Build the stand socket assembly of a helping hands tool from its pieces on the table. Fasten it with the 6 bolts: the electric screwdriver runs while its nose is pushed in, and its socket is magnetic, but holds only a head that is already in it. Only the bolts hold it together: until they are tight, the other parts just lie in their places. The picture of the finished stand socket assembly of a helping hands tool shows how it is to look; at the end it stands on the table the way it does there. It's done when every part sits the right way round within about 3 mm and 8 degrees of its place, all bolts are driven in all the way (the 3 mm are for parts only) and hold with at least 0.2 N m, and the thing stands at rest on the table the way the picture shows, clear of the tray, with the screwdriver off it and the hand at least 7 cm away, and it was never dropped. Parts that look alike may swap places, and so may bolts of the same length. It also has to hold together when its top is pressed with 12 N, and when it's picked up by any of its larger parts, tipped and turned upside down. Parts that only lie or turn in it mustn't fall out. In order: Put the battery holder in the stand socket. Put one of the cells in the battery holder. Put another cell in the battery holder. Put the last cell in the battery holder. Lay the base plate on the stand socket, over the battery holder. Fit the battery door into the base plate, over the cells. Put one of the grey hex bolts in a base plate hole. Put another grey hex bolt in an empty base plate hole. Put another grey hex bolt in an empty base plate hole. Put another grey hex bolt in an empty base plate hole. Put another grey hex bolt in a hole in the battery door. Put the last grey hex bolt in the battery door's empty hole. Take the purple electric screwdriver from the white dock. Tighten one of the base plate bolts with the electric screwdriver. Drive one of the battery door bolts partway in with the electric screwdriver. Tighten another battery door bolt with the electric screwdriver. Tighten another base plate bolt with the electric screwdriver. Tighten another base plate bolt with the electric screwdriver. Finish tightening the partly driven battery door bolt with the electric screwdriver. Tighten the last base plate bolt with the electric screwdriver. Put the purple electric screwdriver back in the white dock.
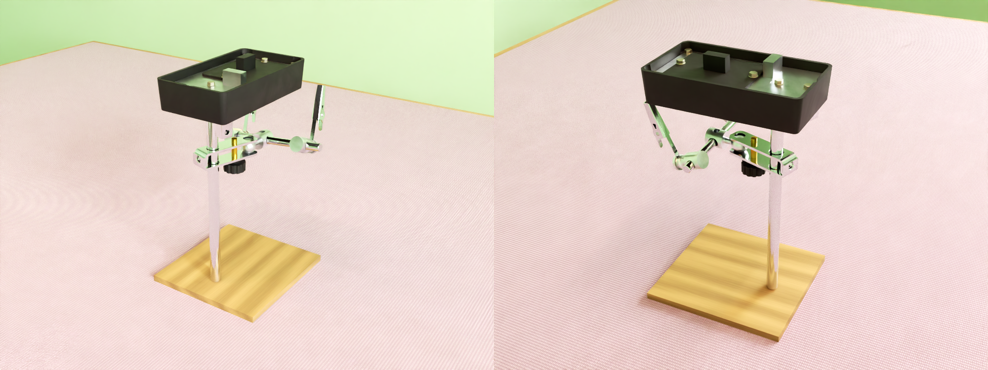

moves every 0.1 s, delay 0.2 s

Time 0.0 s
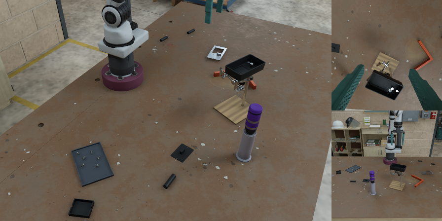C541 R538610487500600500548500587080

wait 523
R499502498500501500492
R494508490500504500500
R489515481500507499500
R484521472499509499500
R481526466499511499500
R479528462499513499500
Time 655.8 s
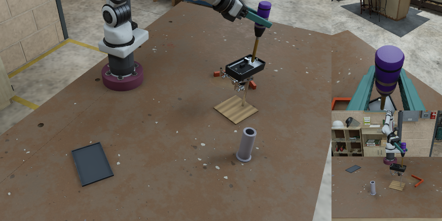C541 R579609478587546517519500402037

hold
hold
R501502500
hold
R501503501500500500500
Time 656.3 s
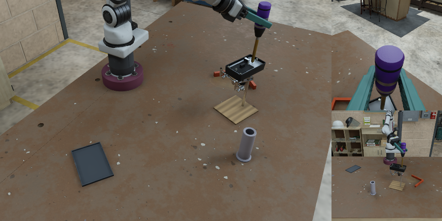C541 R579609477587546517519501402037

R500503501
hold
R500503500
hold
hold
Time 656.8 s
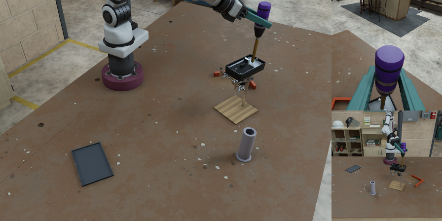C541 R579609478587546517519500402037

hold
R500503500
hold
hold
R500504500
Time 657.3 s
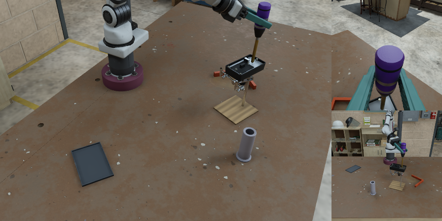C541 R579610477587546517519500402037

hold
hold
hold
R500504500
hold
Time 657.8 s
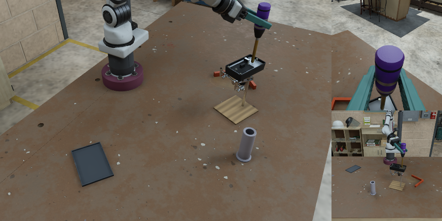C541 R579610477587546517519501402037

R500504500
hold
R500504500
hold
R500504500
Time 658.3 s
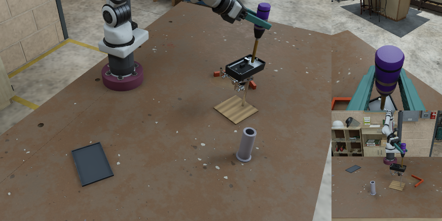C541 R579610477587546517519501402037

hold
R500505500
hold
hold
hold
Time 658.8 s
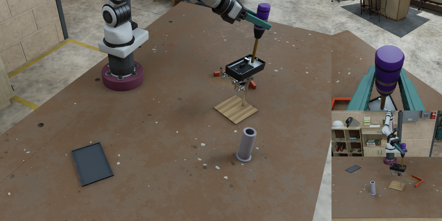C541 R579611477587546517519501402037

R500505499
hold
hold
hold
hold
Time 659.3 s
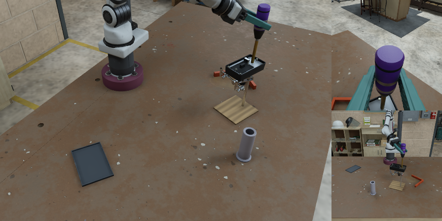C541 R579611477587545518520501402037

hold
hold
hold
hold
hold
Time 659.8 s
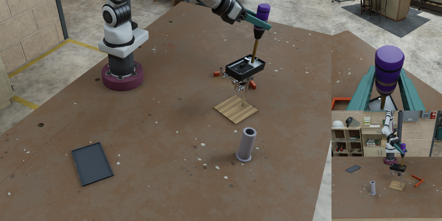C541 R579611477587545518519501402037

hold
hold
hold
hold
hold
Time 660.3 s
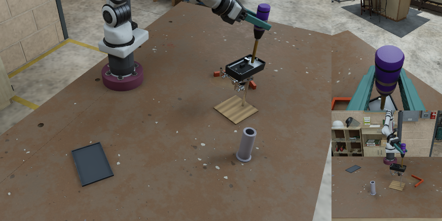C541 R579611477587545518519501402037

hold
hold
hold
hold
hold
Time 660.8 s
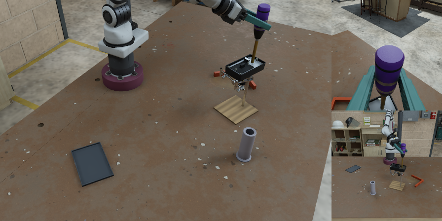C541 R579611477587545518519501402037

hold
hold
hold
hold
hold
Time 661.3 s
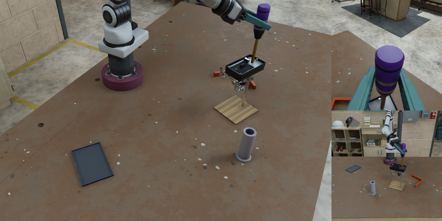C541 R579611477587545518519501402037

hold
hold
hold
hold
hold
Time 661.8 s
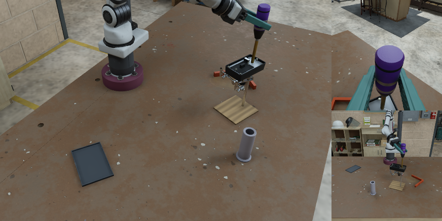C541 R579611477587545518519501402037

hold
hold
hold
hold
hold
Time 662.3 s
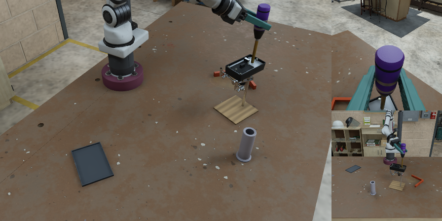C541 R579611477587545518519501402037

hold
hold
hold
hold
R500504500500498501500
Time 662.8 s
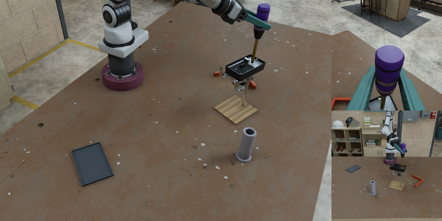C541 R579611477587545518519501402037

R500504501500496501500
R500489501500496501500
R499466500
R498464498500501500500
R497483494500504499500
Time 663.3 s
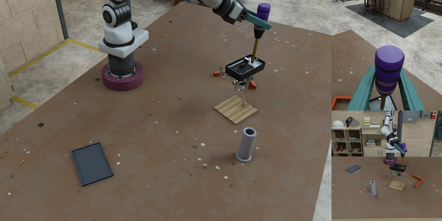C541 R579608478586546522524501403037

R497501493500504499500
R497507495
R498507497
R499505498
R500503499
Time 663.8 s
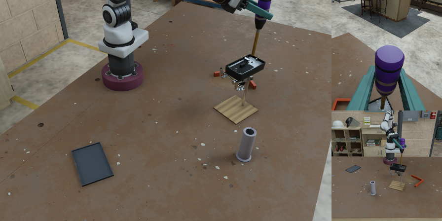C541 R578602475587546518520501402037

R500502499
hold
R499500500
hold
hold
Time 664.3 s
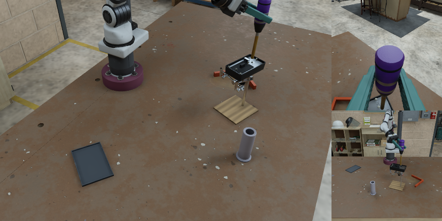C541 R578604475587546518520501402037

hold
hold
hold
hold
hold
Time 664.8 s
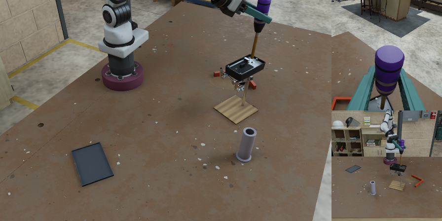C541 R577604475587546518520501402037

hold
hold
hold
hold
hold
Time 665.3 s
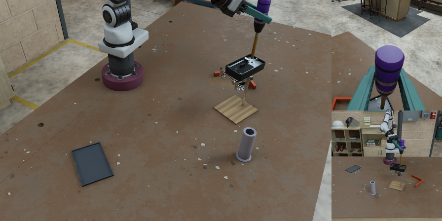C541 R577604475587546518520501402037

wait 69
R500500500
R497503500
R494506500
R495507500
R498506501
R499504501
R499503500
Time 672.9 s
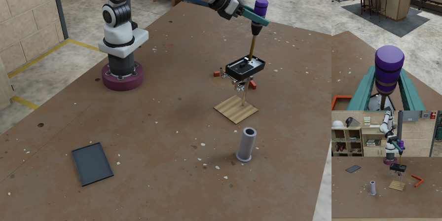C541 R576607475587546518520501402037

R500502500
R500501500
hold
R499500499
hold
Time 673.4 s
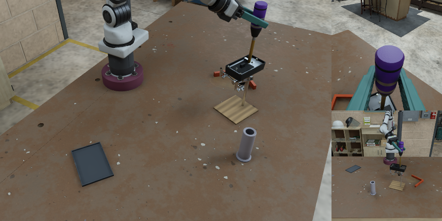C541 R576608475587546518520501402037

R499500499
hold
hold
R500501500
R500502500
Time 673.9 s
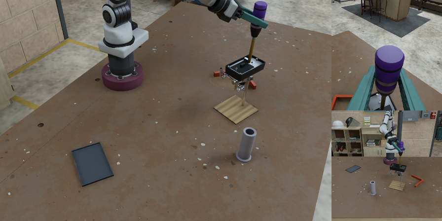C541 R575608475587545518520501402037

R500503499
R499503499
hold
hold
R500501500
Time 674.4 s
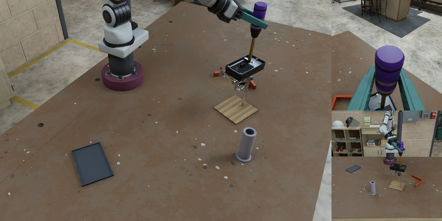C541 R575608475587545518520502402037

R500499499
hold
hold
hold
hold
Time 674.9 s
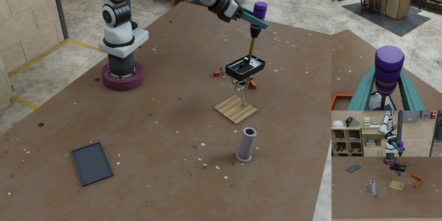C541 R575608474587546518520501402037

hold
hold
hold
hold
hold
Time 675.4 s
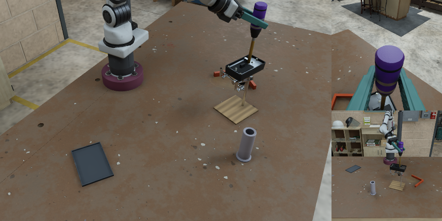C541 R575608474587546518520501402037

hold
hold
hold
hold
hold
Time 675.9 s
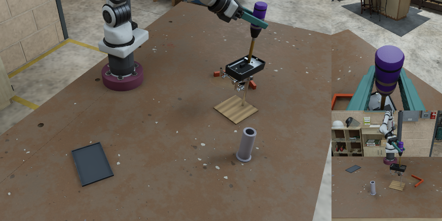C541 R575608474587546518520501402037

hold
hold
hold
hold
hold
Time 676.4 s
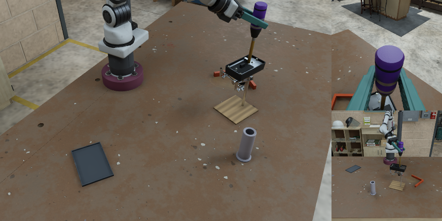C541 R575608474587546518520501402037

R500500500
R500501501
hold
R501503500
R501504500
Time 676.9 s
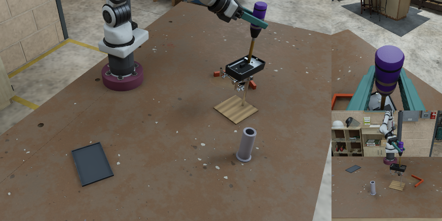C541 R575608475587546518520501402037

R501503500500501499500
R500503500
hold
R501503500
hold
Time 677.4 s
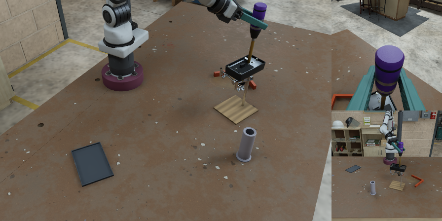C541 R575609474587546517519501402037

hold
hold
hold
hold
hold
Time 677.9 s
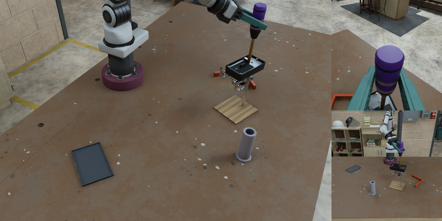C541 R575609475587546517519501402037

hold
hold
hold
hold
hold
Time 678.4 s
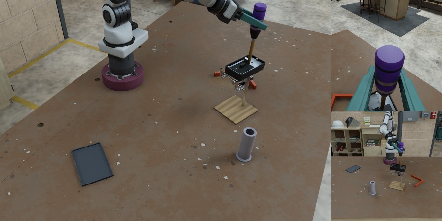C541 R575609475587546517519501402037

hold
hold
hold
hold
hold
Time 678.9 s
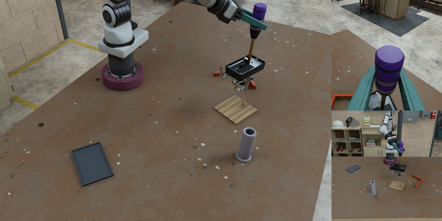C541 R575609475587546517519501402037

hold
hold
hold
hold
hold
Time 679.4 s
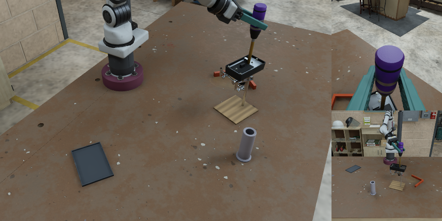C541 R575609475587546517519501402037

hold
hold
hold
hold
hold
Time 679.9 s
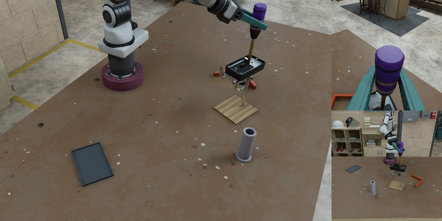C541 R575609475587546517519501402037

hold
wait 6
R501501501500498500500
R501501501500496500500
R500492501500495499500
R500470501
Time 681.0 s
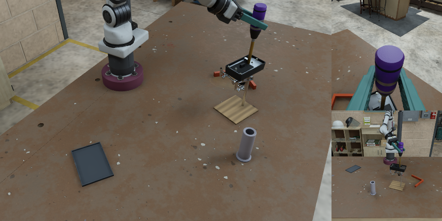C541 R575609475587546519521501402037

R497459497500500499500
R489474489500504500500
R484494484500505500500
R484507484
R486511487500501500500
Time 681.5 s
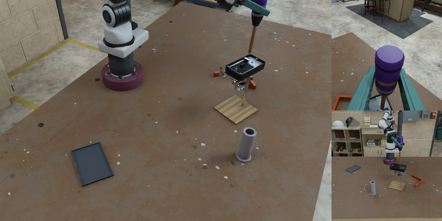C541 R572598472587546519521501402037

R489512490
R492510492
R495507496
R497504498
R498502498
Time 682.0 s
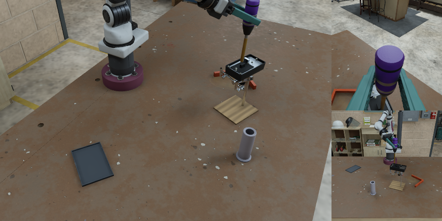C541 R567603466587546517519501402037

hold
hold
hold
hold
hold
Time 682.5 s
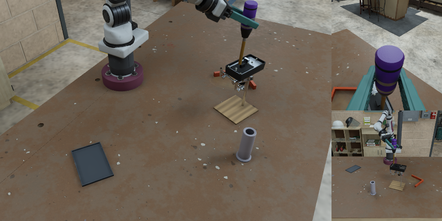C541 R566604466587546517519501402037

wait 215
R499501500
R495504499
R493507499
R495507499
R498505500
R500503500
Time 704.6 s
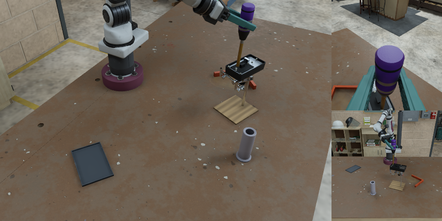C541 R564607465587546517519501402037

R500503500
hold
R499501500
hold
R499502500
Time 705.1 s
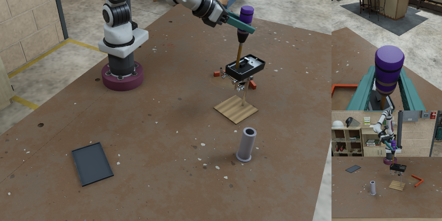C541 R564608465587546517519500402037

hold
hold
R500501500
hold
R500502500
